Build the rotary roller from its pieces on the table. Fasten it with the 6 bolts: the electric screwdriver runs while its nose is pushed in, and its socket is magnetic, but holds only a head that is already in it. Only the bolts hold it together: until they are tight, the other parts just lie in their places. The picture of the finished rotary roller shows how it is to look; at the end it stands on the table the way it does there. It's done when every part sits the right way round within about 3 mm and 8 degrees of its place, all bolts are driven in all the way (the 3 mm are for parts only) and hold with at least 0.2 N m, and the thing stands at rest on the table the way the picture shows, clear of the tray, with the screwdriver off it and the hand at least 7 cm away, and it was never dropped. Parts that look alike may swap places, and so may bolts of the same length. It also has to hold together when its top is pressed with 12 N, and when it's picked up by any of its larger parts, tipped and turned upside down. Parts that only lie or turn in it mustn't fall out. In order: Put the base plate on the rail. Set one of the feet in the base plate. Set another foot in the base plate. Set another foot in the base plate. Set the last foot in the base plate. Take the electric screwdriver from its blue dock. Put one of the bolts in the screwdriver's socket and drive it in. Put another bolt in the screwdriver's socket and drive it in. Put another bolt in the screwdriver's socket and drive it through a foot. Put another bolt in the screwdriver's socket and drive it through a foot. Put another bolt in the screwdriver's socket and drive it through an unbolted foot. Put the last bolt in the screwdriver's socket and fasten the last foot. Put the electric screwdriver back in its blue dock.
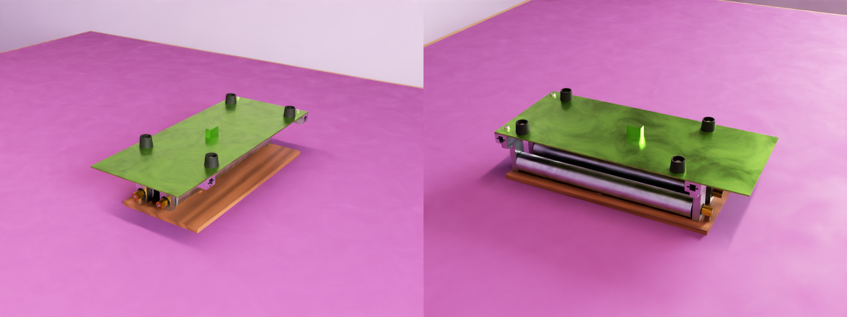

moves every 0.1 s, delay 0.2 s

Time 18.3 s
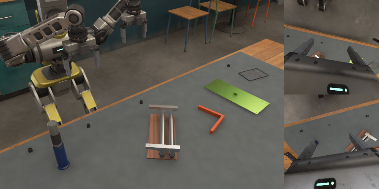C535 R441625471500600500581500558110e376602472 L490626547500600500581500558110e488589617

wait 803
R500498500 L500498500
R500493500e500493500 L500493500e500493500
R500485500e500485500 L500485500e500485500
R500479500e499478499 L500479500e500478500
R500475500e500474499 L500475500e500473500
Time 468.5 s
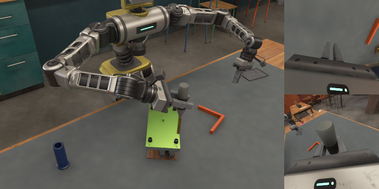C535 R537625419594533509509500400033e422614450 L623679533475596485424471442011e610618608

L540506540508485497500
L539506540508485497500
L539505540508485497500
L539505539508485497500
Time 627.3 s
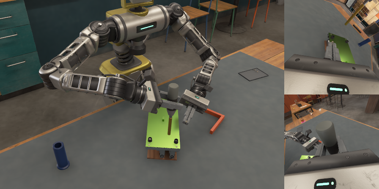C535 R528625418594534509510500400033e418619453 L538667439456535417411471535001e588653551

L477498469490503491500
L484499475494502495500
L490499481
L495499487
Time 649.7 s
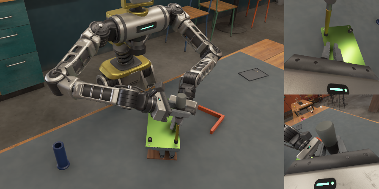C535 R537639425593534511512500401033e422625452 L529673436465567434412500547012e584641535

R500509500
hold
hold
hold
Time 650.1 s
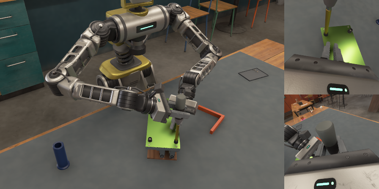C535 R537640425594534511512500401033e422626453 L529673436465567434412500547012e584641535

hold
hold
hold
Re502508502
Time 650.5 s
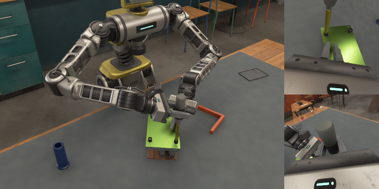C535 R537640425594534511512500401033e422626453 L529673436465567434412500547012e584641535

R501507501
L500503500
L500506500
L501507499
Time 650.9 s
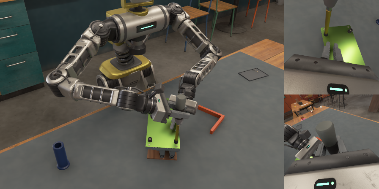C535 R537641425593534511512500401033e422628453 L529673436465567434412500547012e584641535

L500506499
L500505499
hold
R501507500 L501505500
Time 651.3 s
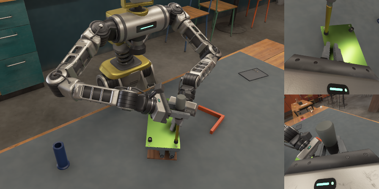C535 R537641425593534511512500401033e422628453 L529675436465567434412500547012e584642535

hold
hold
hold
Le498505501
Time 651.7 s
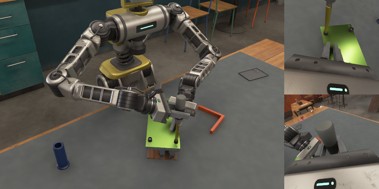C535 R537641425593534511512500401033e422628453 L529675436465566434412500547012e584642535

R501507500
hold
hold
hold
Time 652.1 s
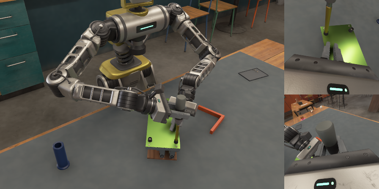C535 R537641425593534511512500401033e422628453 L529675436465566434412500547012e583643536

R501507500
hold
hold
hold
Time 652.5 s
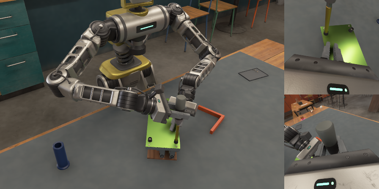C535 R537641425593534511512500401033e422628453 L529675436465566434412500547012e583643536

hold
hold
hold
hold
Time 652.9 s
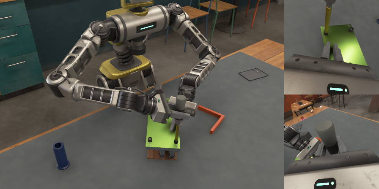C535 R537641425593534511512500401033e422628453 L529675436465566434412500547012e583643536

hold
hold
R501507500
hold
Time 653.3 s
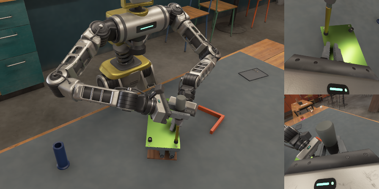C535 R537641425593534511512500401033e422628453 L529675436465566434412500547012e583643536

hold
L501506500
hold
hold
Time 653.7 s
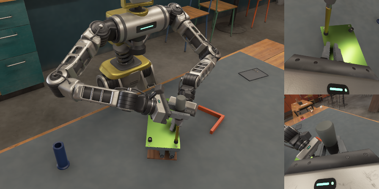C535 R537641425593534511512500401033e422628453 L529675436465566434412500547012e583643536

hold
hold
hold
hold
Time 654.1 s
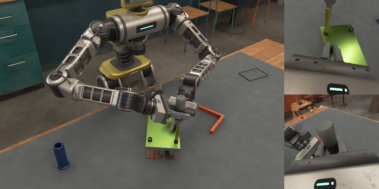C535 R537641425593534511512500401033e422628453 L529675436465566434412500547012e583643536

hold
hold
hold
hold
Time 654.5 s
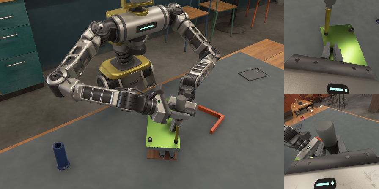C535 R537642425593534511512500401033e422628453 L529675436465566434412500547012e583643536

R500506501
hold
R501506500
hold
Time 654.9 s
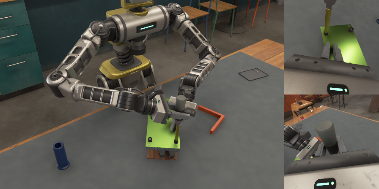C535 R537642425593534511512500401033e422628453 L529675436465566434412500547012e583643536

R501506500
R500507500
hold
hold
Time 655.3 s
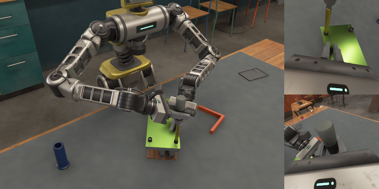C535 R537642425593534511512500401033e422628453 L529675436465566434412500547012e583643536

R501507500
hold
R501508500
hold
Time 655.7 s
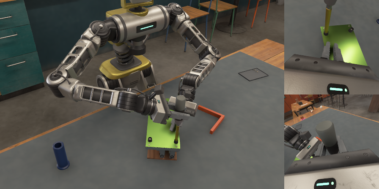C535 R537642425594534511512500401033e422628453 L529675436465566433412500547012e583643536

hold
hold
hold
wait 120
R501507500
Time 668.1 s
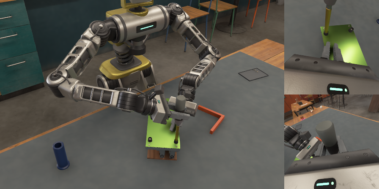C535 R537642425594534511512500401033e422628453 L529675436465566434412500547012e583643536

R500505500
R500502500
R500499500
R501494500
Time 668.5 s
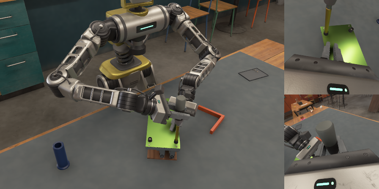C535 R537642425594534511512500401033e422628453 L529675436465566434412500547012e583643536

R501488500
R501479501 L500503501
R500475501 L500500502
R500477500 L501492501
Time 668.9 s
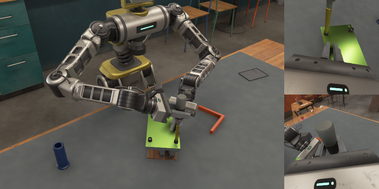C535 R537638425593534512512500401033e422626452 L529675436465566434412500547012e583643536

R500477499 L503483502501500500503
R500481500 L507479507502498501500
R500488500 L512481513504497502496
R500494500 L519487521506495504500
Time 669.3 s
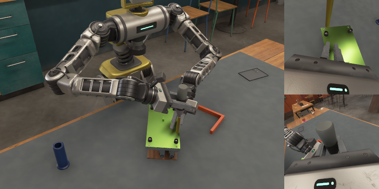C535 R537628425593534512512501401033e423623451 L530670437465567435412499547015e585641536

L526494529508493505500
L531502535509492506500
L534506537510491507500
L536509539511490507500
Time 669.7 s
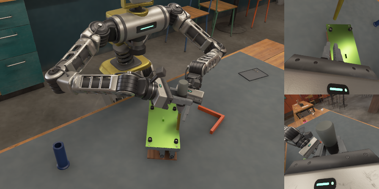C535 R537626425593534512512501401033e423622451 L538666445466571438409491540011e591639541

L536510540511490506500
L537508540510490506500
L537507540510490506503
L538506540511490505500
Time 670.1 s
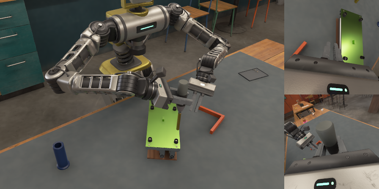C535 R537626425593534512512501401033e423622451 L553669461468577444405478524011e601640556

L537506540511489505496
L537505539510489505500
L537505539510489505500
L537505539510489505500
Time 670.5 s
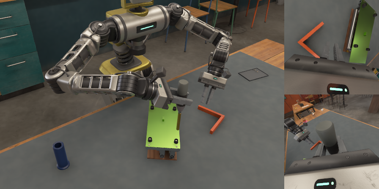C535 R537626425593534512512501401033e423622451 L572671480470583452405468502010e608636577

L536504538510489504500
L535505538510489503500
L535506539510488503500
L536506541510488503500
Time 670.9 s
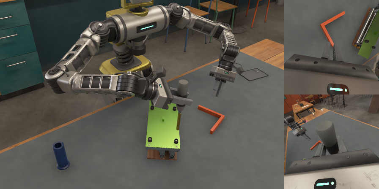C535 R537626425593534512512500401033e423622451 L588673496472587460409463482010e611631591

L536506541509488503500
L537506540509488503500
L538506539509488502503
L538506539509488502500
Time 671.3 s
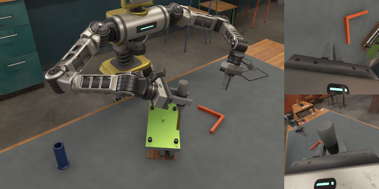C535 R537626425593534512512500401033e423622451 L604676513475591468416463460010e610625604

L538506540509487502496
L537506540509487501500
L536506539509487501500
L536506538509487501500
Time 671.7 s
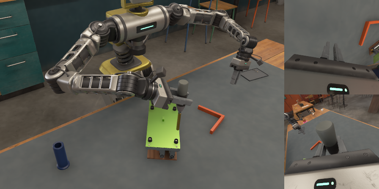C535 R537626425593534512512500401033e423622451 L619678528477594475425466443012e609621610

L537506539509487500500
L537506540509488500500
L536506541509487499500
L536506540508487499500
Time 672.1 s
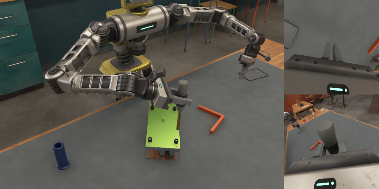C535 R537626425593534512512500401033e423622451 L635681544480597483438474426009e608618614

L537506540508487499500
L537506540508487499500
L537506539508487498500
L534507536508487498500
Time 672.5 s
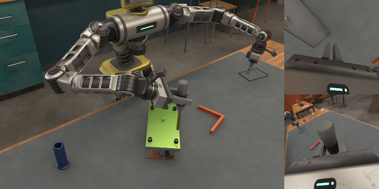C535 R537626425593534512512500401033e423622451 L651683561483598491454484413009e608618614

L529509532507488498500e506504485
L523511525505491498500
L518511519504494498500
L511511512503497499500
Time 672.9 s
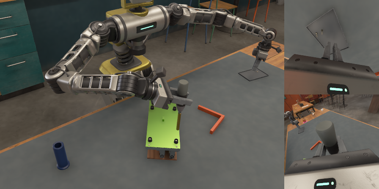C535 R537626425593534512512500401033e423623451 L666686577486599499471495404009e609620609

L505510505502499499500
L501506501
hold
hold
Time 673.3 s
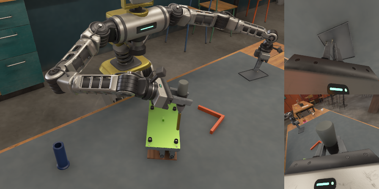C535 R537626425593534512512500401033e423623451 L671691582488599503477500403009e611622604

hold
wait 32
L500502500499499499500
L500503500
L500503500
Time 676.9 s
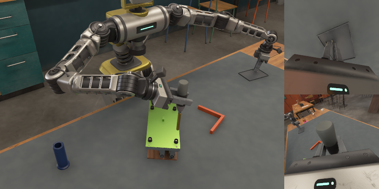C535 R537626425593534512512500401033e423623451 L671692582489599502477500403009e610622604

L499503499500500499500
L499503500
L500502501
L500502500
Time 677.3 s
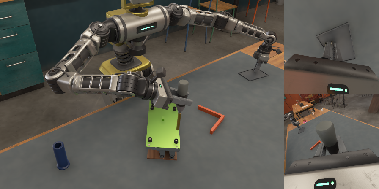C535 R537626425593534512512500401033e423623451 L671693582490599502478500403009e610623605

L500502499
hold
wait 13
L500501500500500500490
hold
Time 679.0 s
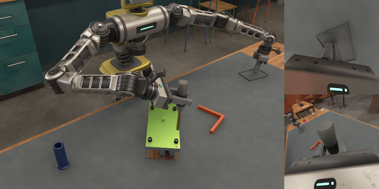C535 R537626425593534512512500401033e423623451 L671693582490599502478500403009e610623605

hold
hold
hold
hold
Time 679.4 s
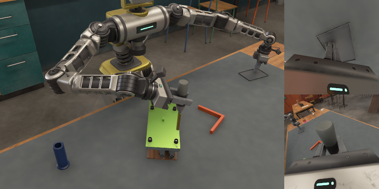C535 R537626425593534512512500401033e423623451 L671693582490599502478500403001e610623605

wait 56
R500499502 L500500500
R502498507500499500500 L500497500
R505498515500498500500 L498491499499501501500
R508498526500497500500 L495485496498503501500
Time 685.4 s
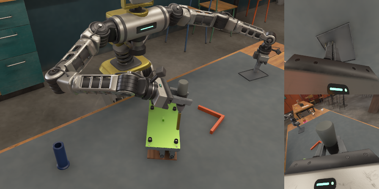C535 R537626426593534512512500401033e423623451 L671693582490599502478500403001e610623605

R511498535500497500500e501495499 L490482492497505502500
R515498544500496500500 L482482485494510504500
R518498550499494500500 L473485478491515506500
R518498553500494500500 L464489471488520508500
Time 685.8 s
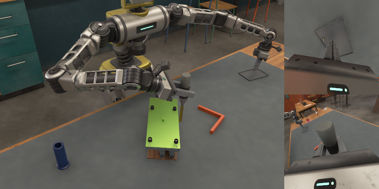C535 R542625438593534516516501401033e423622451 L668687579488599499472496404001e610620608

R518498553500494500500 L459491466485523508500
R517498552500494500500 L456492464483524508500
R517499551500494500500 L455493463482523507500
R516499550500495500500 L455494462481523506500
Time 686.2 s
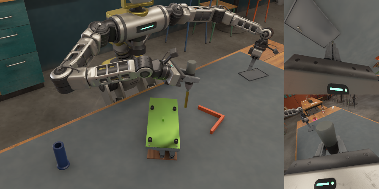C535 R550625460591535524525500403033e428621449 L652682567475596487446475420001e608617615

R516499549500495500500 L456494461480523505500
R514499543500495500500e527497496 L456493461479522504500
R512499535500496500500 L457493461478521503500
R508499524500497500500 L457492462477520502500
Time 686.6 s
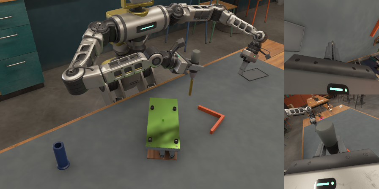C535 R559625483588535531533500406033e442620446 L630679549459586471425450457001e606615618

R505499515 L456493463477520502500
R502499507 L456493463476519501500
L456493462475518499500
L456493463475516498500
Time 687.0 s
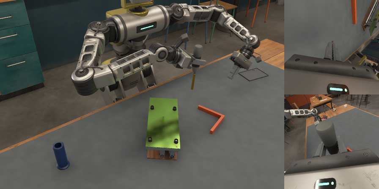C535 R561624490588535534536500407033e447620445 L613676536447575460420440494001e606617618

L457492463474515498500
L458491464473514497500
L459490464473513496500
L458491465473512496500
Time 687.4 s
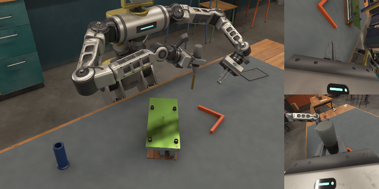C535 R561625490588535534536500407033e448621445 L594673520437558448422448535001e606622615

L458492465473511496500e499524483
L458493465473509495500
L460493465474507494500
L463493468478506495500
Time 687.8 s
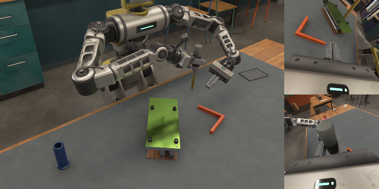C535 R561624490588535534536500407033e447620445 L576670505430539440429472565001e606631610

L468493471484504497500
L475494476490502498500
L481496482495501499500
L487498489
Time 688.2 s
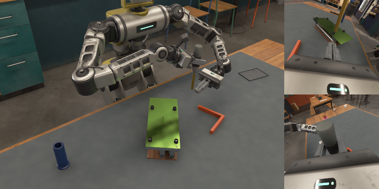C535 R561625490588535534536500407033e447620445 L560667492427525436434497575001e603643600

L492499494
hold
L499500499
L500500500
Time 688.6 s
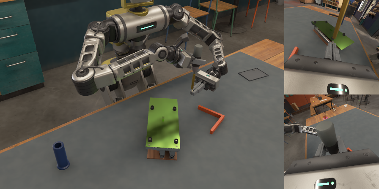C535 R561625490588535534536500407033e447620445 L555666488427524436434499575001e602647595

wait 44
R500501500
R501503500500499500500
R501505501
R501505501
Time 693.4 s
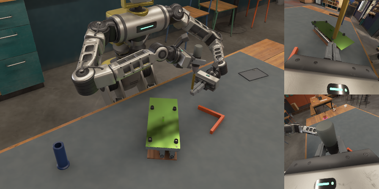C535 R561625490588535534536500407033e447621445 L555666488427524436434499575001e602647595

R499504500
hold
R499500499
R501500499
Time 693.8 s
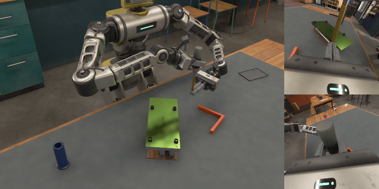C535 R562627491587535534537500407033e447622446 L555666488427524436434499575001e602647595

R502500500
R502500502
R500500502
R499499502
